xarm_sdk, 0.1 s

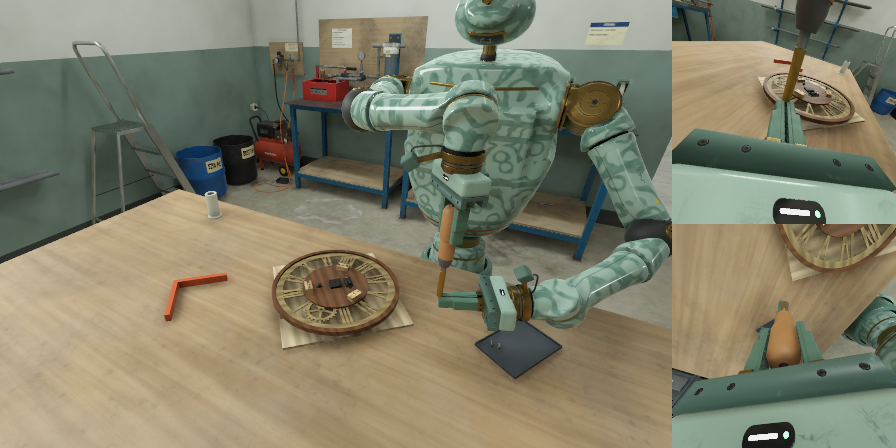R 527 58 257, 0 0 -100, -75 -66 0, 34. L 525 67 99, 35 -93 -10, -94 -35 0, 2. Base. Camera 1099 160 578, -75 -45 -49, -51 86 -1
right.set_servo_cartesian([527.5, 58.1, 256.5, -179.8, 0.1, -48.5])
right.set_gripper_position(263)
left.set_servo_cartesian([524.9, 67.5, 98.5, -178.4, -84.3, -71.2])
left.set_gripper_position(14)
base.move(0.0, 0.0, 0.0)

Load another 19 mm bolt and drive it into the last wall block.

right.set_servo_cartesian([527.0, 58.4, 257.1, -179.9, 0.2, -48.5])
right.set_gripper_position(188)
left.set_servo_cartesian([525.1, 67.1, 98.9, -178.2, -84.4, -71.3])
left.set_gripper_position(1)
base.move(0.0, 0.1, 0.0)
